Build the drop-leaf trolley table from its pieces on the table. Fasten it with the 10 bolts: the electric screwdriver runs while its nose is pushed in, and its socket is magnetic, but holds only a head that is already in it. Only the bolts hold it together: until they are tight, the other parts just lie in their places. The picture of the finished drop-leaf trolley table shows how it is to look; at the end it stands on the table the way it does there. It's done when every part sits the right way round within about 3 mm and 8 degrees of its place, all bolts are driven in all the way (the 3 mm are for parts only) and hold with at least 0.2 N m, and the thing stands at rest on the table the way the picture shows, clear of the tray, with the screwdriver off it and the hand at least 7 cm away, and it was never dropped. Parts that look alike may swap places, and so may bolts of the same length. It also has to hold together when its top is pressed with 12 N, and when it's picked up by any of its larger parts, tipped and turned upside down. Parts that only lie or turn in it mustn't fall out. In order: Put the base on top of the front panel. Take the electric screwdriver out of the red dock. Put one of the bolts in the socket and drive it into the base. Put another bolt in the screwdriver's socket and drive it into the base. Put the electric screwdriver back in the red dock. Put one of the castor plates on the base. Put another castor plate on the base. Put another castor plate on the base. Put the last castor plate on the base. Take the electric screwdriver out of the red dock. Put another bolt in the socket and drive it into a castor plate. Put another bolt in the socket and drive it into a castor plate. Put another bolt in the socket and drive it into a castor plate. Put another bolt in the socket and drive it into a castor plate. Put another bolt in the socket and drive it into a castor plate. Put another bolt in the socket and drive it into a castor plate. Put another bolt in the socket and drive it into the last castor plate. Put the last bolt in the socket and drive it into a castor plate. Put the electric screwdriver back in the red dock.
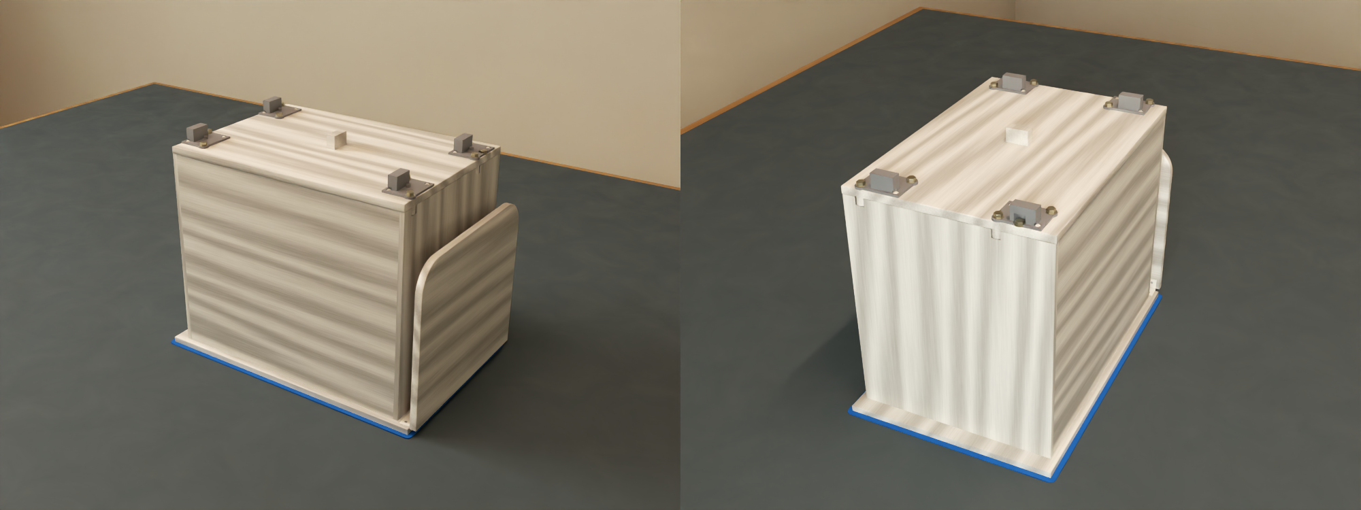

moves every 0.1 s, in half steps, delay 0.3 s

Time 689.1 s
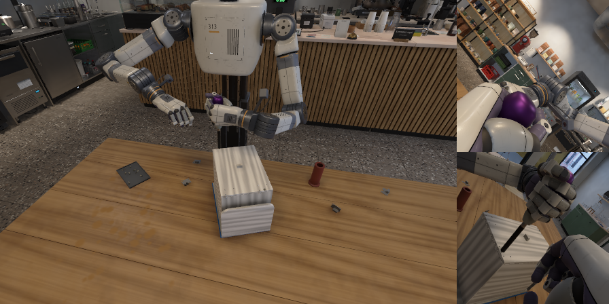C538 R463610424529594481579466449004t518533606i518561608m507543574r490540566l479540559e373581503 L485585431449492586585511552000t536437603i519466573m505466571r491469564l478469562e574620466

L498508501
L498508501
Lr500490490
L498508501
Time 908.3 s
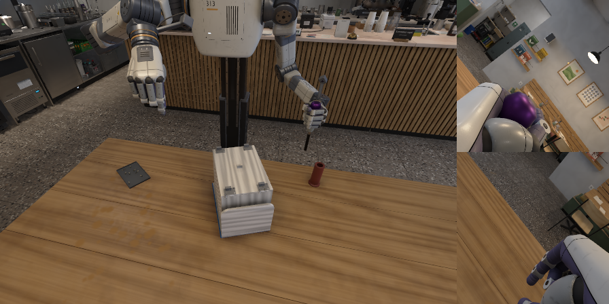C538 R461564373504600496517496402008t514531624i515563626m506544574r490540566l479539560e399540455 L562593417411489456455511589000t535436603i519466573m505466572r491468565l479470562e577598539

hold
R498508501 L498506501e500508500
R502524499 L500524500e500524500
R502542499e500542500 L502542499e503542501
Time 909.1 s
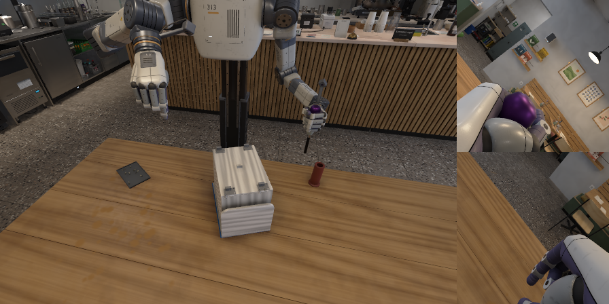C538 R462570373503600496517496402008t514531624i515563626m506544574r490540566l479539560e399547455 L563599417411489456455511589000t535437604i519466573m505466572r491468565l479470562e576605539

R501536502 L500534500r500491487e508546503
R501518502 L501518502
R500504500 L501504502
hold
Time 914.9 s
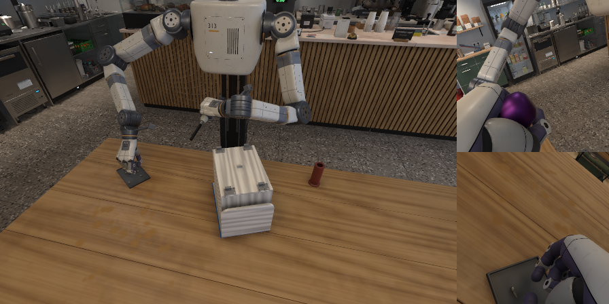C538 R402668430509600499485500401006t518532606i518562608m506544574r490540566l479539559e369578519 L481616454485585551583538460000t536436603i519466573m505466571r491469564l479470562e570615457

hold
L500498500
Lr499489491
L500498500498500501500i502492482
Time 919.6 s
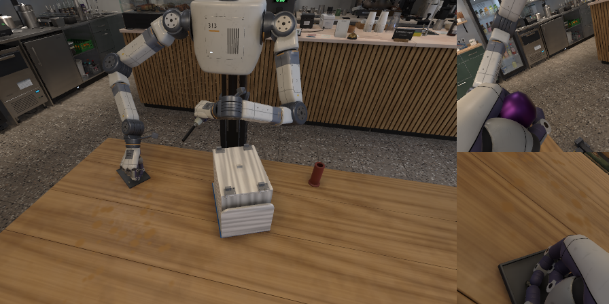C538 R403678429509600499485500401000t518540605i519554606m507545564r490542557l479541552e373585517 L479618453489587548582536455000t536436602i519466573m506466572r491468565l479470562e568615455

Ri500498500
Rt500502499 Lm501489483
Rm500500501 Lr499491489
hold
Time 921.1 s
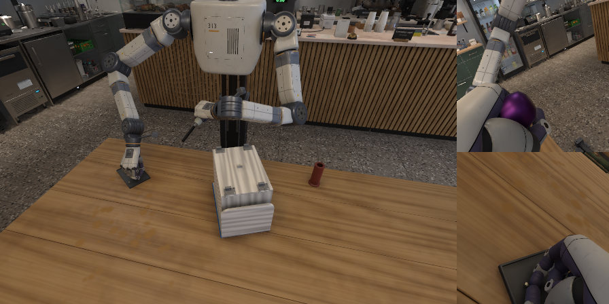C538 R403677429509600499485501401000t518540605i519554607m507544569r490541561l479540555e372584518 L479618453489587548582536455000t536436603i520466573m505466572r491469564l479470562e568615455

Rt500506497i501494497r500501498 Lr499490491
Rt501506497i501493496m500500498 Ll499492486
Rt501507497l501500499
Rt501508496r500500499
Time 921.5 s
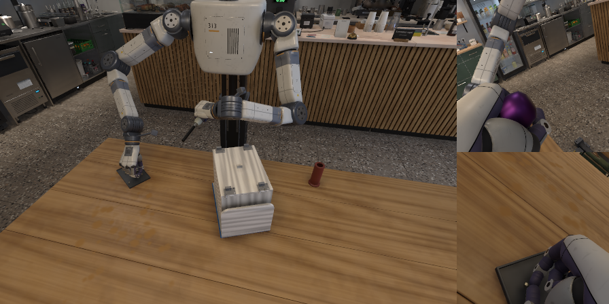C538 R403675430509600499485501401000t518541605i519554607m507544568r490541561l478540555e372583518 L479618453489587548582536455000t536436603i519466573m505466572r491469564l479470562e568615455

R500492500i502492495m500501499l500501499
R499480498t501509495i502491494m500501498r500501498l500501499
R501466497499496498500l500501499 Ll500491486
R503458497501492497500t501510494i500490493l500500499
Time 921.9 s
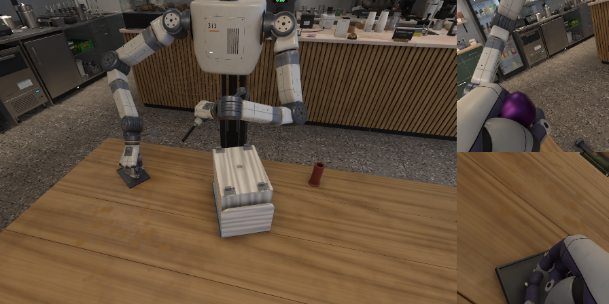C538 R403675430509600499485501401000t518541606i519554607m507544567r490542559l479540554e372583518 L479618453489587548582536455000t536436603i519466573m505466572r491469564l478470562e568615455

R507456495502486495500m500500499r500500499l500500499
R516456491504478494500t502511493i501489492m500500499r500500498l500500499
R524456485503472492500m500500498r500501498l500501499
R534458479505470491500
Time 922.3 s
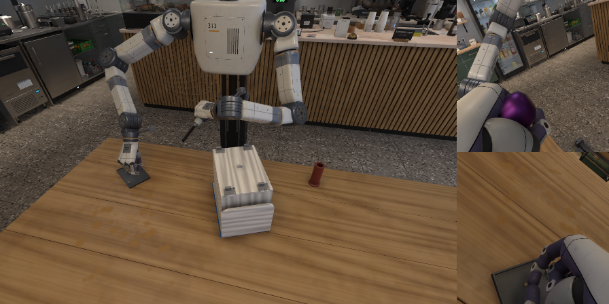C538 R404668429510599500489501401000t518541606i521554608m507545565r490542558l478541553e369578518 L479618453489587548582536455000t536436603i519466573m505466572r491469564l479470562e568615455

R544460475505470491500
R551460472505470491500l500500499
R555462470504470490500
R556464468504470490500
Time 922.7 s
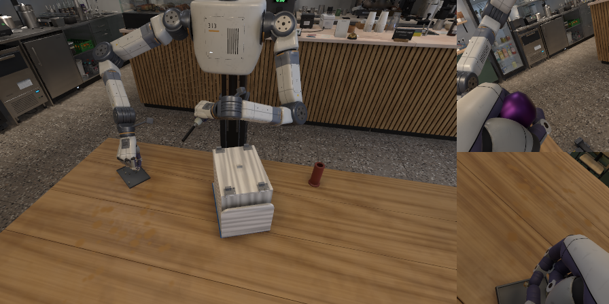C538 R409660426515599505508504400000t517541606i519554607m507545563r490543556l478542551e367572512 L479618453489587548582536455000t536436603i519466573m505466572r491469564l479470562e568615455

R556464468505472491500 Lr499489491
R557464469503472492500
R555462470502470490500e515498452
R549462472504470490500
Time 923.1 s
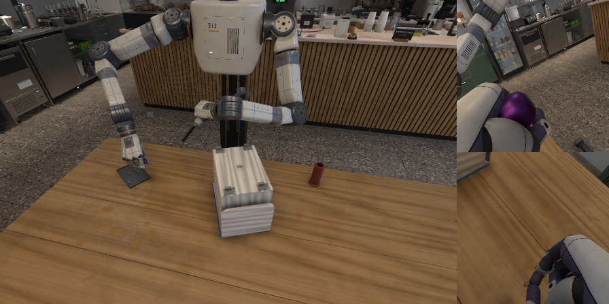C538 R420652420519597511528506404000t517541606i519554607m507545563r490543556l478542551e369571504 L479618453489587548582536455000t536436603i519466573m505466572r491469564l479470562e568615455

R547460473505472491500 Li502492482
R547456471505472491500
R548456471503470492500
R549454468503470492500t502511494
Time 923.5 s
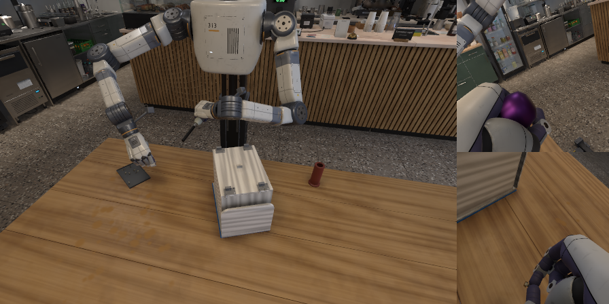C538 R431645415522596518547506412000t517541606i519554607m507545563r490543556l478542551e372571494 L479618453489587548582536455000t536436603i519466573m505466572r491469564l479470562e568614455

R552456469505470491500
R551454467505472491500
R550458470505472491500
R547458473503472492500
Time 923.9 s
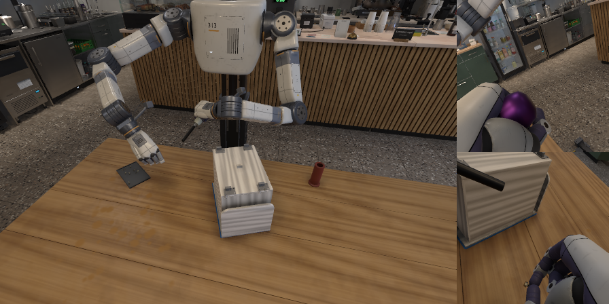C538 R441636409523594525564505424000t518541606i519554607m507545563r490543556l478542551e378572484 L479618453489587548582535455000t536436603i520466573m505466572r491469564l479470562e568614455

R541462478503472492500
R533466481503474492500
R527474486503478492500
R520480491502480495500e525492467
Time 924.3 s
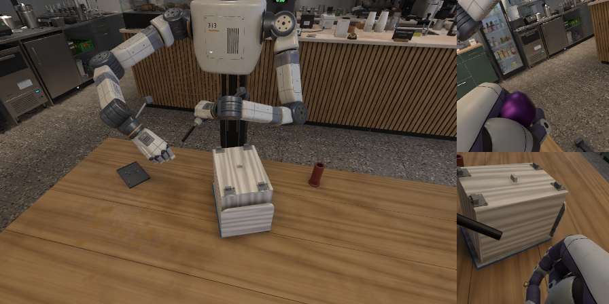C538 R450627403523592533579503438000t518541606i519554607m507545563r490543556l478542551e385573472 L479618453489587548582536455000t536436603i520466573m505466572r491469564l479470562e568614455

R515486500503486497500
R515490509
R512492519
R510494524
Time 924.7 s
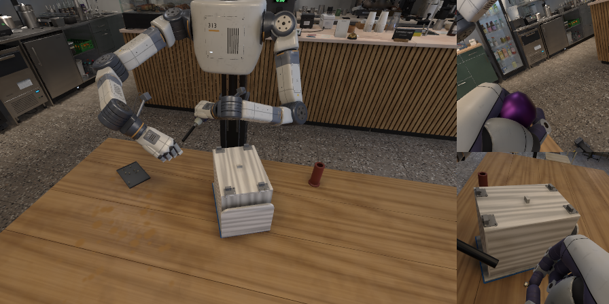C538 R456622401521590538587500451000t518541606i519554607m507545563r490543556l478542551e391572466 L479619453489587548582536455000t536436603i520466573m505466572r491469564l479470562e568615455

R508496518
R504498509 Ll500491485
hold
hold
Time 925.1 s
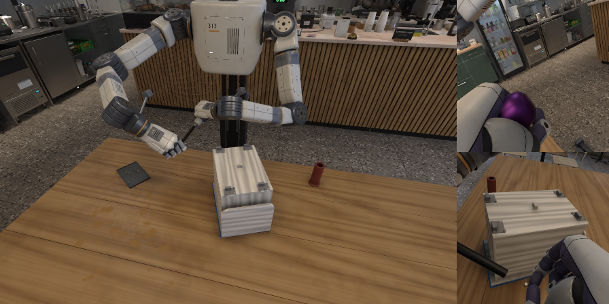C538 R458620405521590539588500452000t518541606i519554607m507545563r490543556l478542551e389572468 L479618453489587548582536455000t536436603i520466573m505466572r491469564l479470562e568615455

hold
R500500500500498500500
Rt502510494
Ll500491486
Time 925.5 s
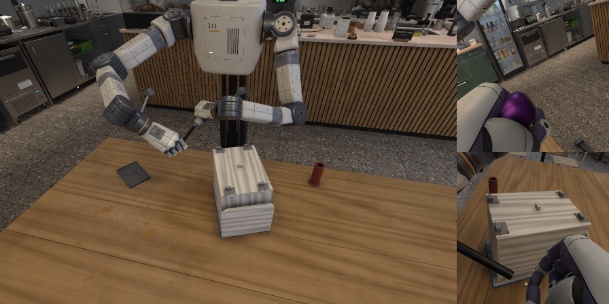C538 R458620405521590539588500452000t518541606i519554607m507545563r490543556l478542551e389572468 L479618453489587548582536455000t536436603i520466573m505466572r491469564l479470562e568615455

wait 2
L498500496
L493502488
L488504483
L491502489
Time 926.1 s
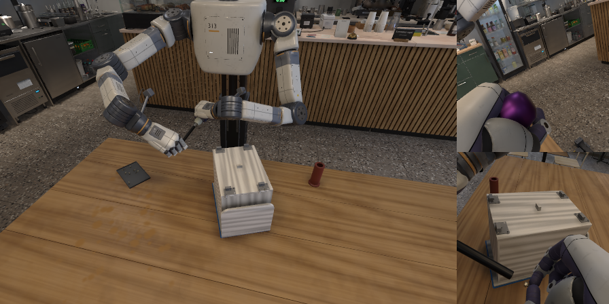C538 R458620405521590539588500453000t518541606i519553607m507545563r490543556l478542551e389572468 L479618453489587548582536455000t536436603i520466573m505466572r491469564l479470562e567615455

R500498500 L496500495r498490491
hold
hold
hold
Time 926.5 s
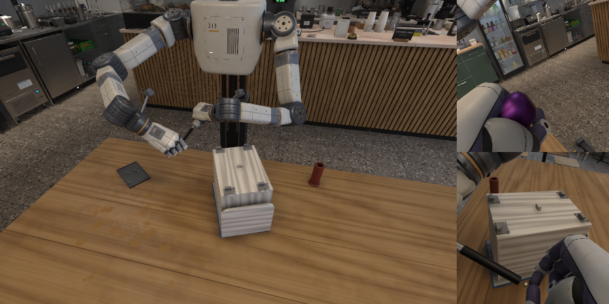C538 R458620405521590539588500453000t518541606i519553607m507545563r490543556l478542551e389572468 L477619451489587548582536455000t536436603i520466573m505466572r491469564l479470562e566614454

Li501492482
hold
Ri503488491
hold
R501498502 Lr499489491
R500498504 Lm502489483
R501498506
R501498506
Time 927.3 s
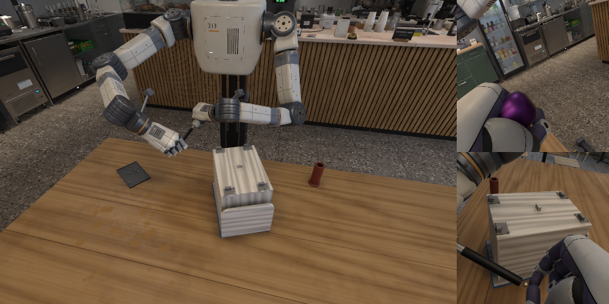C538 R458620405521590539588500453000t518541606i519553607m507545563r490543556l478542551e389571468 L477619451489587548582536455000t536436603i519466573m505466572r490469564l479470562e566614454

R502498504 Lt498490493
R503496503
R501496502 Ll499491487
R498494501 Lr500490490
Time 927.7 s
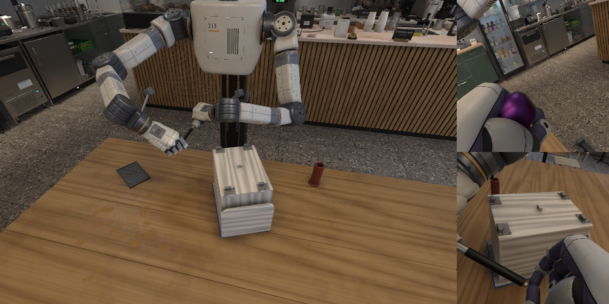C538 R458620406521590539588500453000t518541606i519553607m507545563r490543556l478542551e388571468 L477619451489587548582536455000t536436603i519466573m506466572r491468565l479470562e566614454

hold
hold
R504502500t502510495 Lr499491489l500491487
R506506499
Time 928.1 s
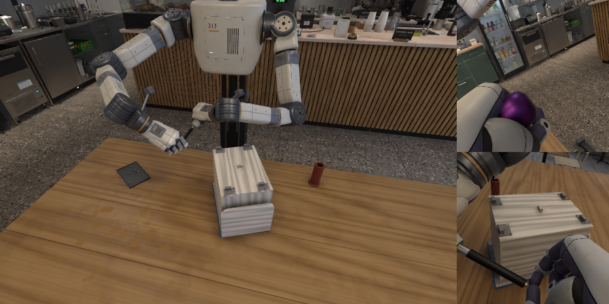C538 R458619406521590539588500453000t518541606i519553607m507545563r490543556l478542551e388571468 L477619451488587548582536455000t536436602i519466573m506466572r491468565l479470562e566614454

R505508502 Lt498490494i502492482
hold
R497500503
R493496505 Lr499491489
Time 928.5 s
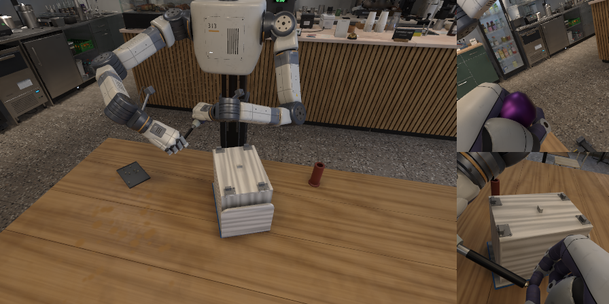C538 R459619406521590539588500453000t518541606i519553607m507545563r490543556l478542551e389572468 L478619451488587548582535455000t536436602i519466573m506466572r491468565l479470562e566614454

R496494502
R504496498 Lt497490494
hold
R503502503 Lm501489483r499490490
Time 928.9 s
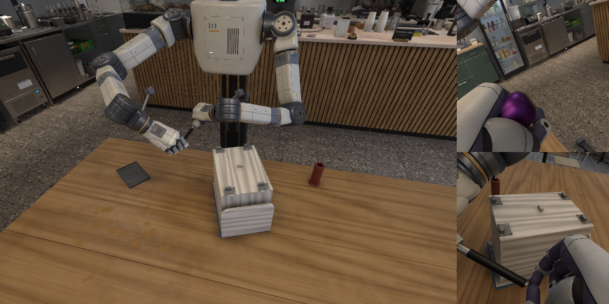C538 R458619407521590539588500453000t518541606i519554607m507545563r490543556l478542551e388571469 L477619451489587548582536455000t537436603i520466573m506466572r491469564l479470562e566614454

R501502506
R503500512
R506498515
R509498516
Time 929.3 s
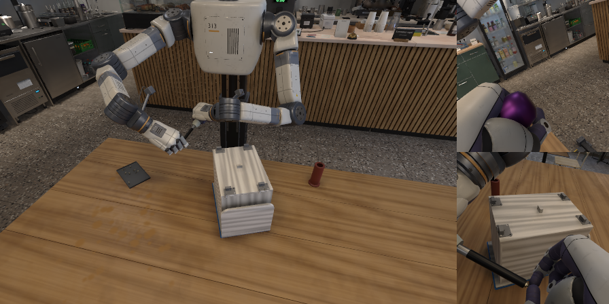C538 R459619406521590539588500453000t518541606i519553607m507545563r490543556l478542551e388571469 L478619451488587548582536455000t536436603i520466573m506466572r491469564l479470562e566614454

R509498511
hold
R505502507
Lr499490491
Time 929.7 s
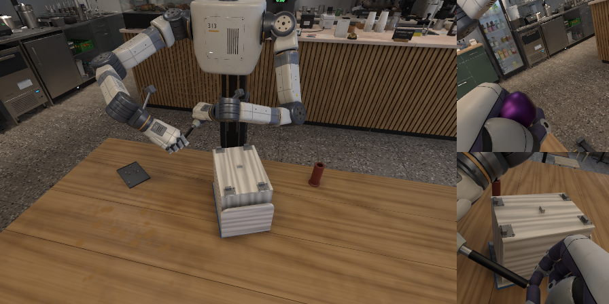C538 R459619408521590539588500453000t517541606i519554607m507545563r490543556l478542551e387571470 L478619451488587548582536455000t536436603i520466573m506466572r491469564l479470562e566614454

R502502504t503509496i503489492 Ll500491486
R499502498t503508496
R498504494500500500500i502490492l501500501 Li501492482
R498504494t502506497i502491493m500500501r500500501
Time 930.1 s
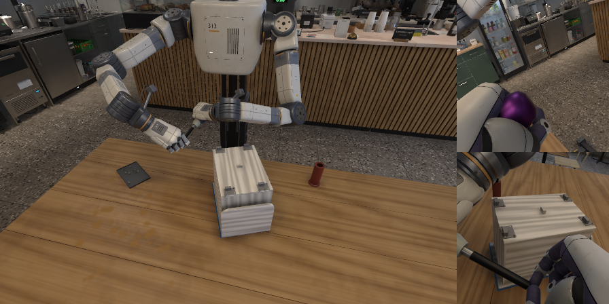C538 R460619408521590539588500453000t517541606i519554607m507545563r490543556l478542551e387572470 L478619451488587548582536455000t536436603i520466573m506466572r491469564l479470562e566614454

R498502496t502507497r500499501
R499500498i501490492
Rt501508496i501489491
Rt501509496
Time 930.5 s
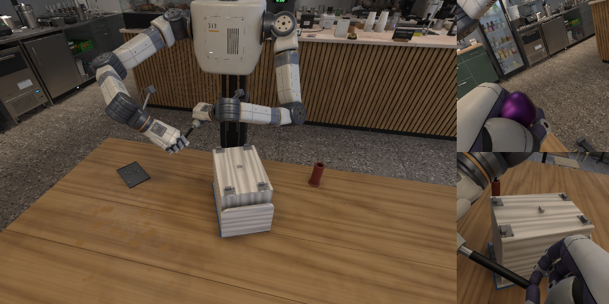C538 R459619407521590539588500453000t518541606i521553607m507545563r490543556l478542551e388572469 L477619451488587548582536455000t536436603i519466573m505466572r491469564l479470562e566614454

Rt502509495i502488491
Rt502510495r500501499
Rm500500499 Ll499491487
Rt501507496i502491493
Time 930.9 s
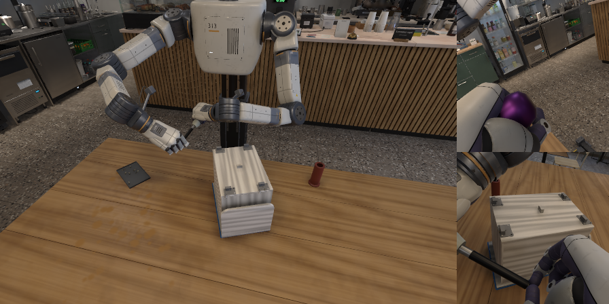C538 R459619407521590539588500453000t518541606i519553607m507545564r490542557l478542552e388572469 L477619451489587548582536455000t536436603i519466573m505466572r491469564l479470562e566614454

Rt500502499i500497498m500500499r500499500
Rt500499500i500501500m500500501
Rt500497500i500503500m500500501
Rt500497500
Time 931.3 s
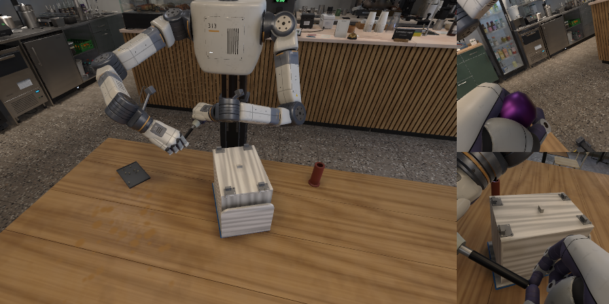C538 R459619407521590539588500453000t518541606i519553607m507545563r490543556l478542552e388572469 L477619451489587548582536455000t536436603i519466573m505466572r491469564l479470562e566614454

Ri500503500m500500502r500499502l500499501 Lr498489491
Rt499495500i499505500m500499505r500499504l500500503
Rm500499507l500498505 Ll500491486
Rm499499507l500499503
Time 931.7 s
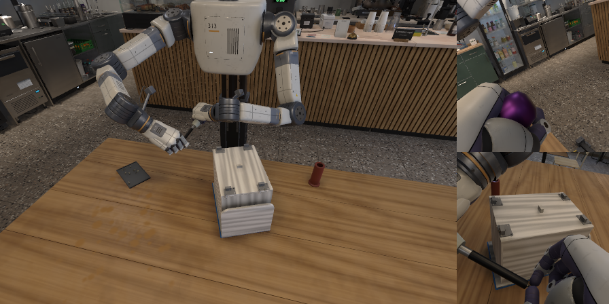C538 R459619407521590539588500453000t518538606i519556607m507545564r490542557l478542552e388572469 L477619451489587548582536455000t536436603i519466573m505466572r491469564l479470562e566614454

Rm499500505r500498504l501497504
Rl501499503
R499502498m500500502
R498502496r500500502 L501498502
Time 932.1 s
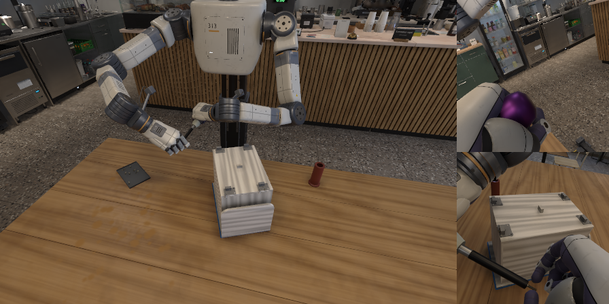C538 R459619407521590539588500453003t518534606i518561607m506543571r490541561l478540556e388572469 L477619451489587548582536455000t536436603i519466573m505466572r491469564l479470562e566614454

Rl500500501 L506494515
R499498498 L513492525r499489491
R494494492r500501501e501490493 L518488521503496501500i502492482
R490490481 L518484506510492502500
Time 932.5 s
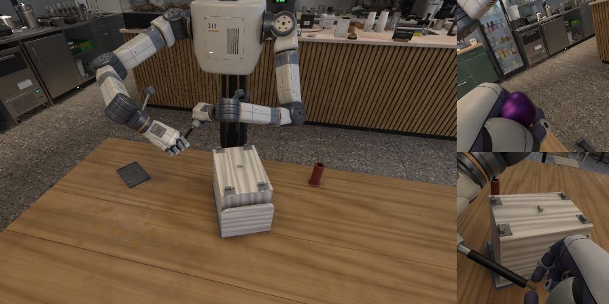C538 R459619406521590539588500453003t517534606i518561607m506543574r490539565l479539559e388572469 L478619451489587548582536455000t536436603i519466573m505466572r491469564l479470562e566614455

R489490474496502500500 L521476487518488501500
R493490473491502499500 L524468475526484500500
R500486470484504498500 L528460460530480500500
R508482468480506498500 L530454448531478502500
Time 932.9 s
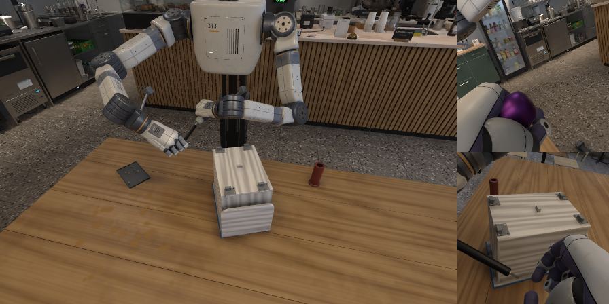C538 R457618404521590538588500453003t517534606i518561607m506543574r491540566l479539559e389570467 L481616454486585552583538460000t536436603i520465573m505466572r491469564l479470562e570615457

R520480465475508498500 L532450438531478502500
R534480462472508497500 L534448431531478502500
R550482459470508495500 L535448424533478501500
R563484460470508495500e516502487 L536448422533478501500
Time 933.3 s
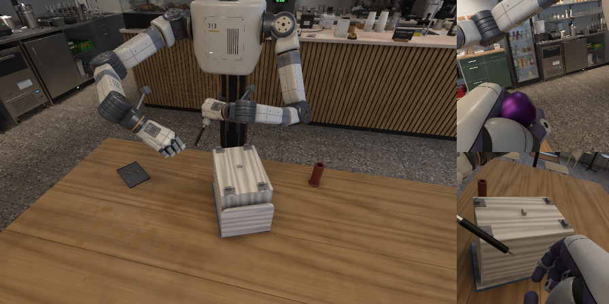C538 R458615397523593527586493450003t517534606i518561607m506543574r491540566l479539559e389570467 L486608446477572566587545481000t536436603i520465573m505466572r491469564l479470562e574614457

R576486463472508497500 L536448422530478500500
R583488469475508498500 L535448424530478500500r499489491
R587492474477506497500 L537452428530478500500t498490493
R585494475480506498500 L537456430531478502500
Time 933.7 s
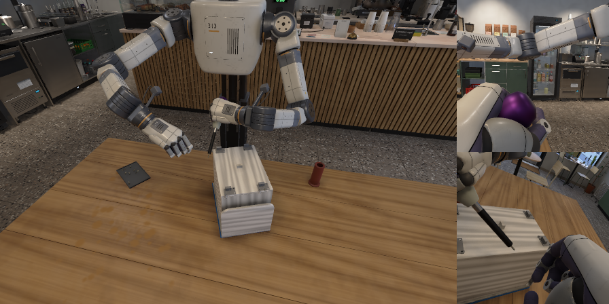C538 R468612388527596507583481448003t517534606i518561607m506543574r491540566l479539559e392571464 L493597431466555576588547506000t536436603i520465573m505466571r491469564l479470562e577611453

R579496477484506498500e536500472 L541460428531478502500
R573496482484504498500 L544462425533478501500
R564498486486504497500 L545460418532478499500
R552498489490504498500 L546460415530478500500l500491487
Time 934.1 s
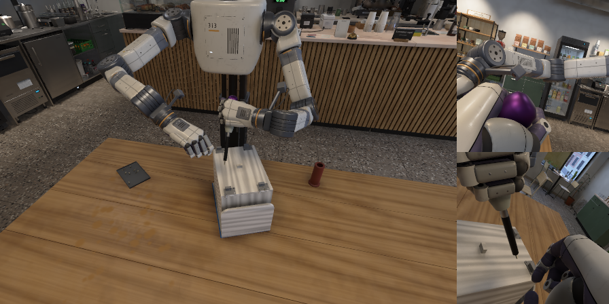C538 R485611382528596492581472448003t517534606i518561607m506543574r491540566l479539559e400572459 L500587417453537580585544529000t536436602i520466573m505466571r491469564l479470562e579608450

R538500492493502499500 L548460414530478500500t498491494
R527500493 L547462417531478502500
R514500496 L543466423532478499500
R506500498498502501500 L539470433532478499500
